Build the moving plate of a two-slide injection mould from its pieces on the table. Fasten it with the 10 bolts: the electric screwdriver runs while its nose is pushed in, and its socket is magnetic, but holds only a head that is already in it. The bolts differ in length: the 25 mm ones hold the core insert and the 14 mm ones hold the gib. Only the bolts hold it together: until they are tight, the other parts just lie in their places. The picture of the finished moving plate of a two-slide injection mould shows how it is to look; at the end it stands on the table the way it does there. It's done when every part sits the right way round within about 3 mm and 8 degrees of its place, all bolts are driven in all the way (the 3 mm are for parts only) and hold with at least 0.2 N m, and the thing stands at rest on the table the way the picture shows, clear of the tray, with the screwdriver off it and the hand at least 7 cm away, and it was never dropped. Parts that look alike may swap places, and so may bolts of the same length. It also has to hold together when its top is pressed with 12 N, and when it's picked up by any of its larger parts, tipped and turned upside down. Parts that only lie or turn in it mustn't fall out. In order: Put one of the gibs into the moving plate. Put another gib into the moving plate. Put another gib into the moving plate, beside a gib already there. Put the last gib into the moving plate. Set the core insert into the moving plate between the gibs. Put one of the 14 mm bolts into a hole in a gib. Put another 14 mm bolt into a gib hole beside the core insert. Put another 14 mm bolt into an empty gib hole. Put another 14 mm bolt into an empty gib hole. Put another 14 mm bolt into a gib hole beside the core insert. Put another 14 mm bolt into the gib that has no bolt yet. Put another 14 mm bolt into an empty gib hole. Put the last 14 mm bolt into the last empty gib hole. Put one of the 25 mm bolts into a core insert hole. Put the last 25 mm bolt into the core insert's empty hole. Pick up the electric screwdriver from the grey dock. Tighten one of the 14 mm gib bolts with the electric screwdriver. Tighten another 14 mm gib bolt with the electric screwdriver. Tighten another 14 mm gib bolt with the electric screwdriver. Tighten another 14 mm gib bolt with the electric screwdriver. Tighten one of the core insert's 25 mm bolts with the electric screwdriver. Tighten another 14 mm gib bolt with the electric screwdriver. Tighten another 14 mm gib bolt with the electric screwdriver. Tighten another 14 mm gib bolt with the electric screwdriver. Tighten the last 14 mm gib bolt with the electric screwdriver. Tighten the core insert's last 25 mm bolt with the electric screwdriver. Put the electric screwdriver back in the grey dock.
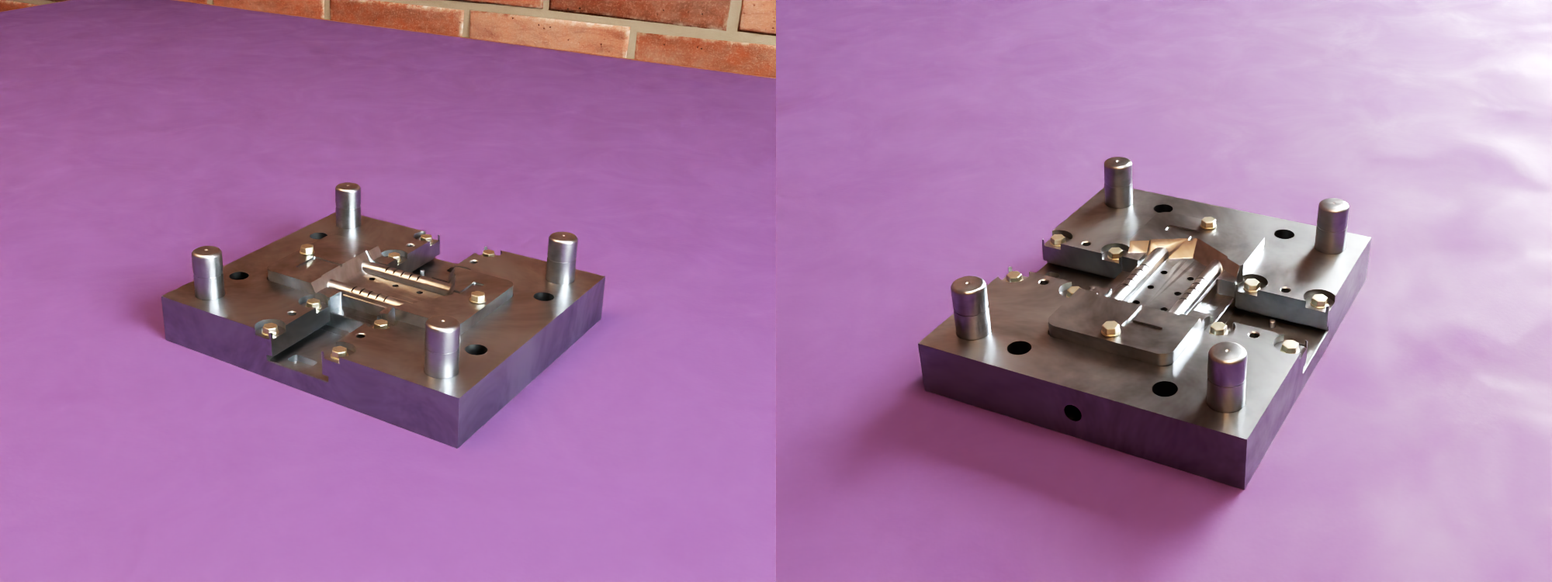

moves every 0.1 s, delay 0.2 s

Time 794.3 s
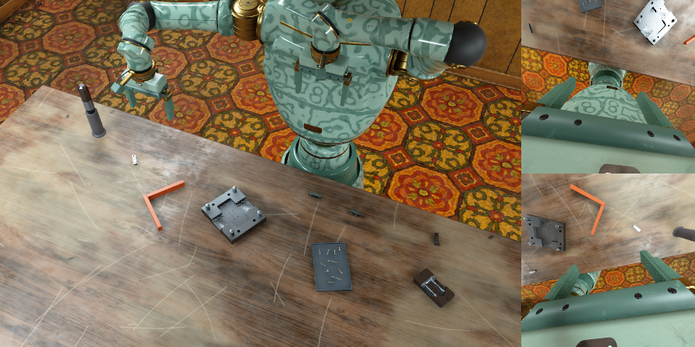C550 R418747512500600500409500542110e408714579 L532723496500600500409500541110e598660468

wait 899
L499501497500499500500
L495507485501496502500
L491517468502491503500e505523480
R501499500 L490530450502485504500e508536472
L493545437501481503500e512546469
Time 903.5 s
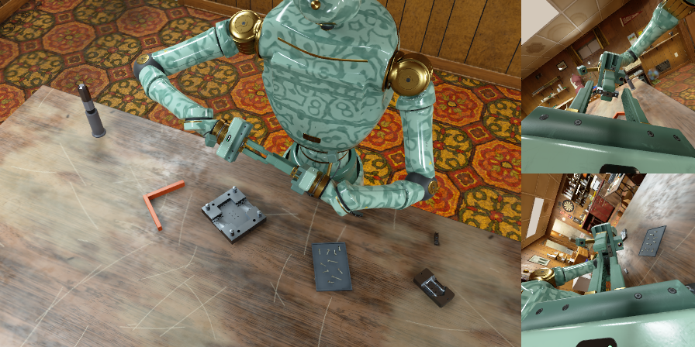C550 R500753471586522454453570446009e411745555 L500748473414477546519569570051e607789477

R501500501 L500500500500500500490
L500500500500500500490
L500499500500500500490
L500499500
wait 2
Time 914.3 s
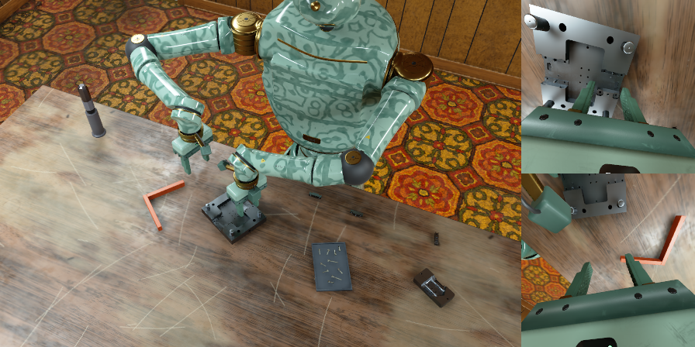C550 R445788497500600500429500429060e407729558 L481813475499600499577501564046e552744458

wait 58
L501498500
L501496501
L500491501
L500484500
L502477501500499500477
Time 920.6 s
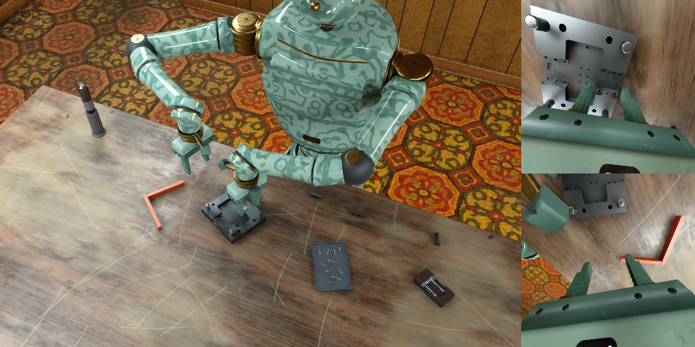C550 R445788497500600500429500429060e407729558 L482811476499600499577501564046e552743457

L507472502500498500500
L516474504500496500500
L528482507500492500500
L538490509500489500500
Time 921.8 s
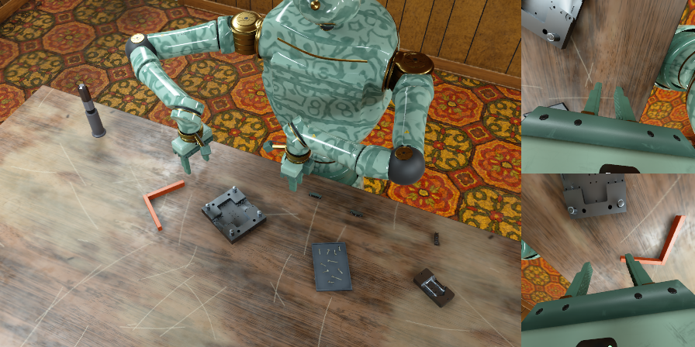C550 R445788497500600500429500429060e408729558 L519797485499600499549501587023e578728444

L524513506501493499500
L513516504500496499500
L506514502
L502509501
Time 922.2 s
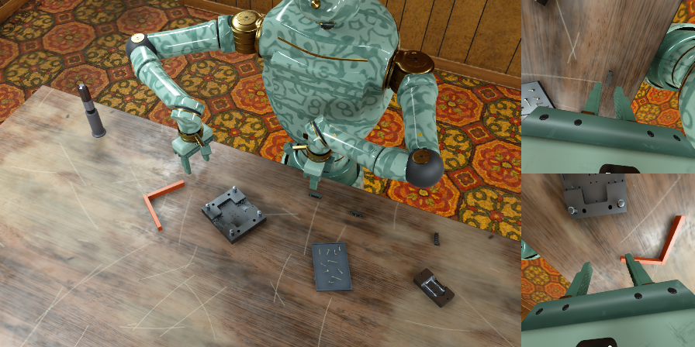C550 R445788497500600500429500429060e408729558 L532801488499600500537500593023e588728443

L500504500
hold
hold
hold
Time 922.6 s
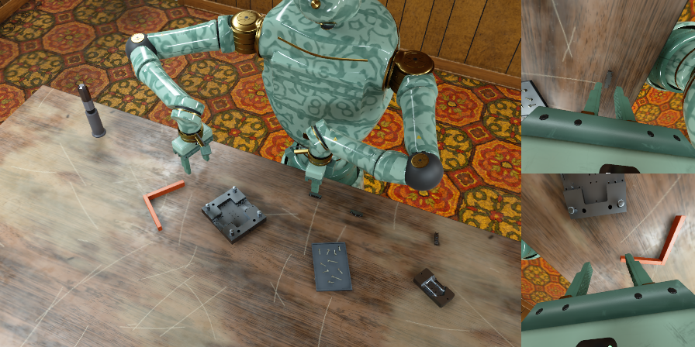C550 R445788497500600500429500429060e408729558 L532804488500600500537500593023e589732443

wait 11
L500503500
L500507500
L500512500
L500515500
L500516501
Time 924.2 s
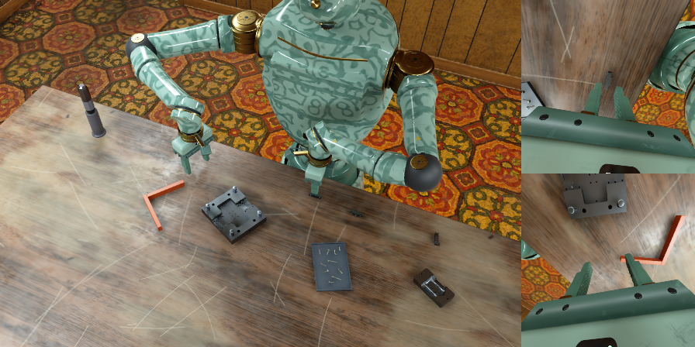C550 R445788497500600500429500429060e408729558 L532806488500600500537500593023e589733443

L501515501
L500512500
L500509500
L500506501
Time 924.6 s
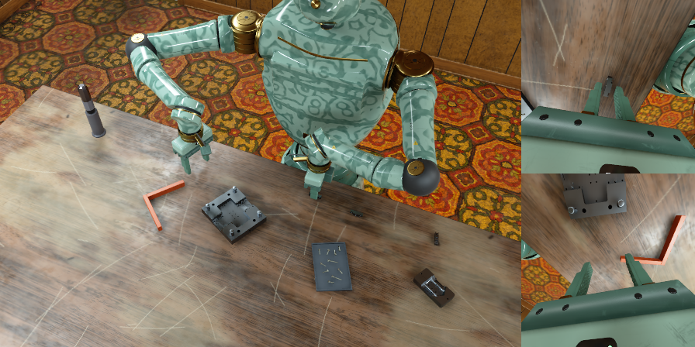C550 R445788497500600500429500429060e408729558 L532813488500600500537500593023e589738444

L501503501
L500501500
hold
L500500500
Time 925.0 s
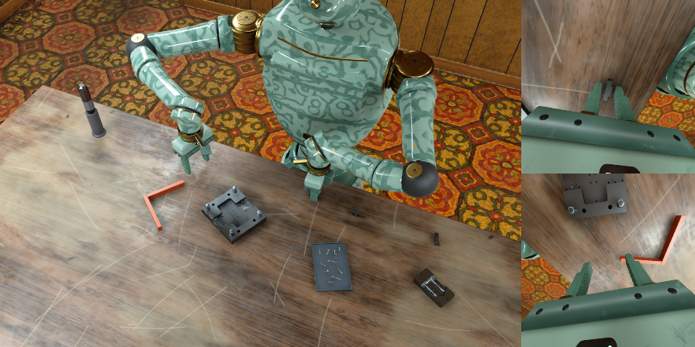C550 R445788497500600500429500429060e408729558 L532815488500600500537500593023e589740445

L501500500500500500476
hold
hold
hold
hold
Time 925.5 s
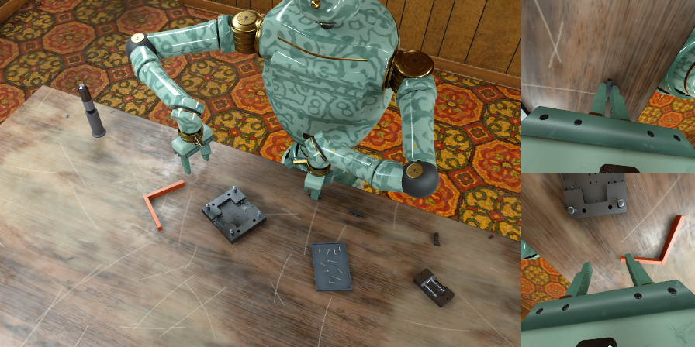C550 R445788497500600500429500429060e408729558 L532815488500600500537500593009e589740445

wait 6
R502498498499500500491 L500498501
R506494492497499498500 L500495501
R513488483495498496500 L500489500
R521482473492497493500 L500482500
R527477465489496491500 L499475499501499501500
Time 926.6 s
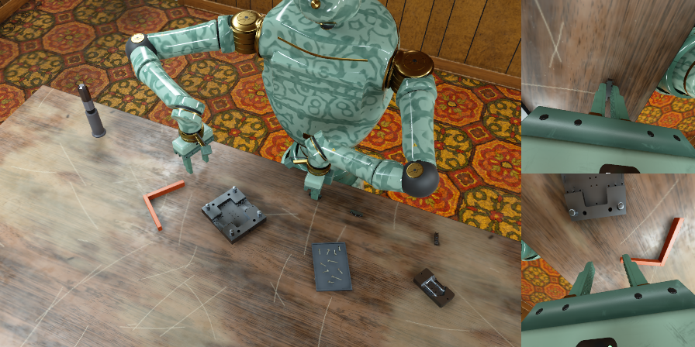C550 R446787496501600498430499429051e408729557 L532814488500600500537500593010e589740444

R529474461487496490500 L495469497502497502500
R529473460486496490500 L488468493505492505500
R530473460486495490500 L477473486508485510500
R530474461486495490500 L468479479512479513500e525507499
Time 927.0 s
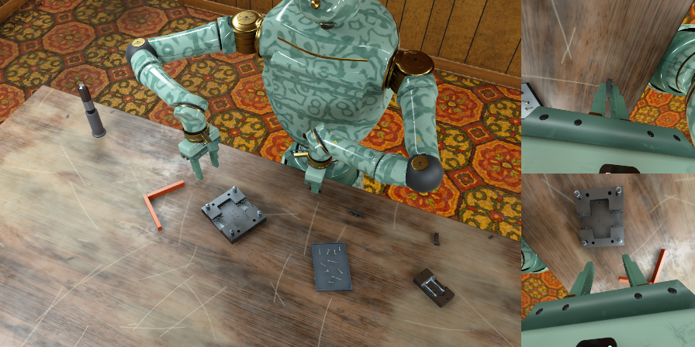C550 R456779482513598485433497426051e409728550 L532805487498600501535500594010e590732443

R529475462486496491500 L463482475516476515500
R526481466488497492500 L460483473518475515500
R521491473491498494500 L460483472519475514500
R515500481494499496500 L460483473521476513500
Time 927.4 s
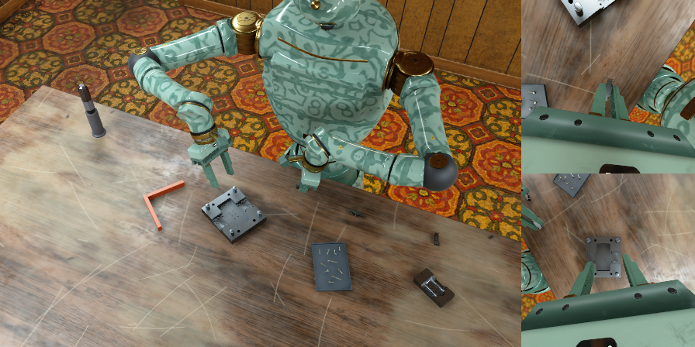C550 R469768465528591468438491422051e412730541 L519794479480597514509487599010e598732443

R508504490 L459483473523477512500
R503504496 L459483474525477511500
R501503499 L460482474526478510500
L461482474527480509500
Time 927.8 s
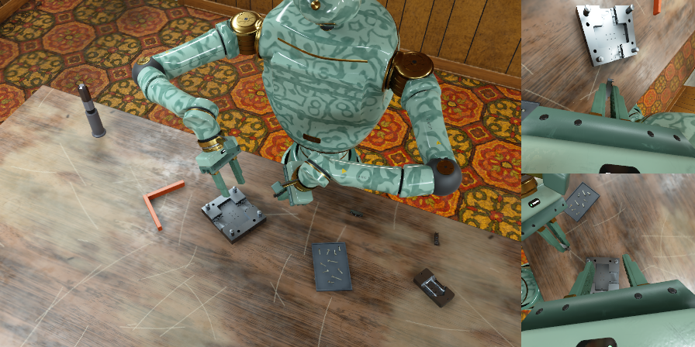C550 R475767457534586461439489422051e415733535 L503787466455584531481457588010e601738444

R501501500 L463482475527482508500
L468485479524486507500
L478490485517490505500
L487495492510494503500
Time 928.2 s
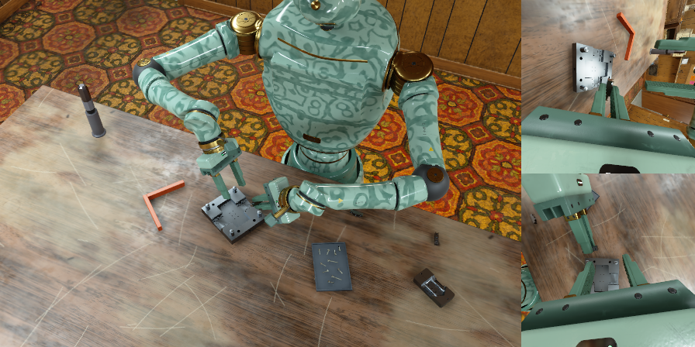C550 R476768456534586461438488422051e416733535 L485779453433560544466422553010e593747446

L494497497505497501500
L497499499
hold
hold
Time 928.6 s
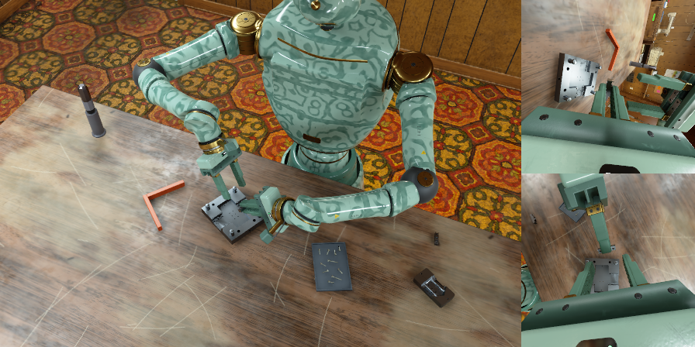C550 R476768456534585461438488422051e416733535 L481777450428551547465415540010e591749446

hold
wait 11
R501502499
R502505497
R504510495500499500500
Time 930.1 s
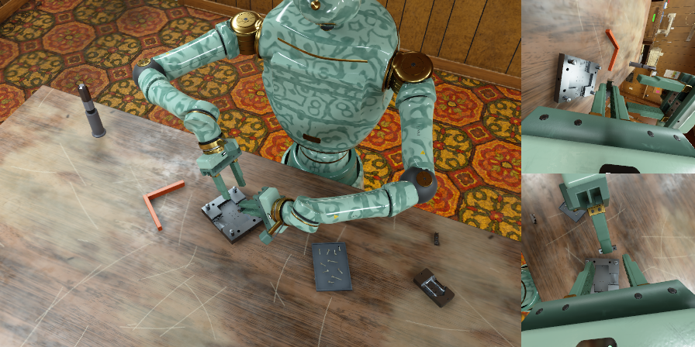C550 R476768456534585461438488422051e416734535 L480777449428551547465415539010e590749446

R506514493
R506515492
R506514493
R505511495
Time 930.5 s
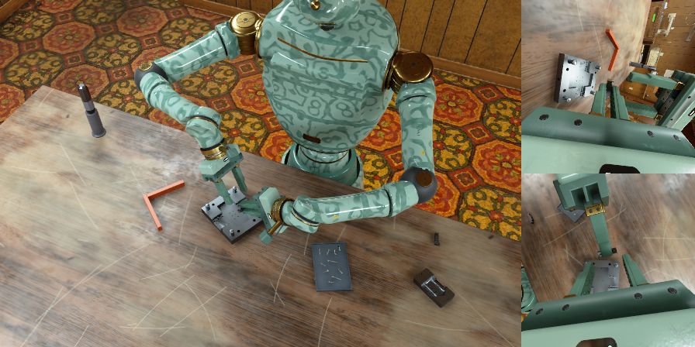C550 R477772454534586461439489421051e417736533 L480777449428551547465415539010e590749446

R504509497
R503506498
R502503499
R501501499
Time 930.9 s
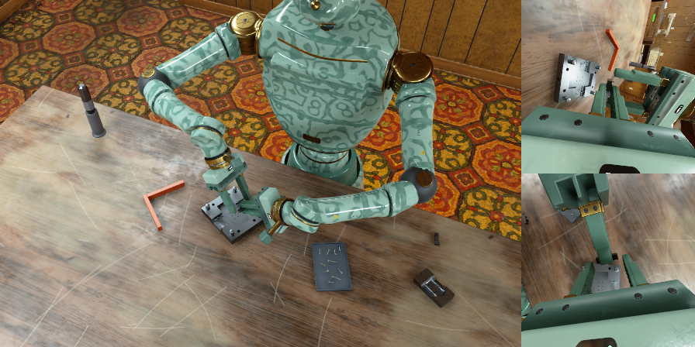C550 R479777451534586461439489421051e419739531 L480777449428551547465415539010e590749446

hold
hold
R500499501500499500460
R500499501500499500460
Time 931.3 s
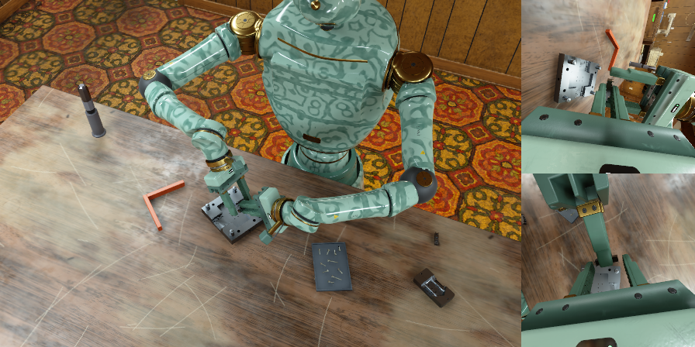C550 R480779451534586461439489421051e419740530 L480777449428551547465415539010e590749446

R500499501500500500460
R500499500500500501490
R500499500500500501490
R500500500500500500490 L500499501501500500500
